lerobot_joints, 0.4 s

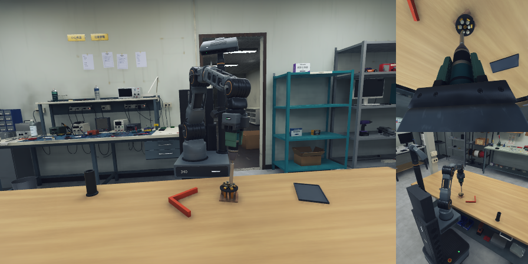R joints -27 19 92 -4 71 -30, 473 196 223, 0 -7 -100, -85 52 -4, 36. Torso joints 405. Base. Camera 1158 143 369, -98 -11 -15, -10 99 -4
{"j1.pos": -27.0, "j2.pos": 18.6, "j3.pos": 91.7, "j4.pos": -4.2, "j5.pos": 71.3, "j6.pos": -30.4, "grip.pos": 38, "t1.pos": 405.0, "forward.pos": 0.0, "left.pos": 0.0, "turn_left.pos": 0.0}

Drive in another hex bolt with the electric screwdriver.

{"j1.pos": -28.1, "j2.pos": 19.6, "j3.pos": 90.8, "j4.pos": -5.6, "j5.pos": 72.6, "j6.pos": -21.6, "grip.pos": 0, "t1.pos": 405.1, "forward.pos": 0.0, "left.pos": 0.0, "turn_left.pos": 0.0}
